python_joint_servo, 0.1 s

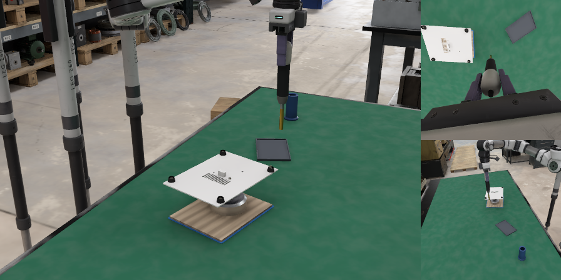R joints 59 103 -78 100 -74 99 -140, 727 -62 336, 0 1 -100, -7 100 1, 35. Torso joints 681. Base. Camera 1153 -1236 670, -43 81 -40, 88 47 -1
arm.servo_j([1.036, 1.803, -1.353, 1.749, -1.298, 1.733, -2.449])
arm.gripper.move(0.035)
torso.move(0.681)
base.move(0.000, 0.000, 0.000)

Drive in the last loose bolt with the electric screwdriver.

arm.servo_j([1.088, 1.786, -1.367, 1.657, -1.332, 1.747, -2.562])
arm.gripper.move(0.000)
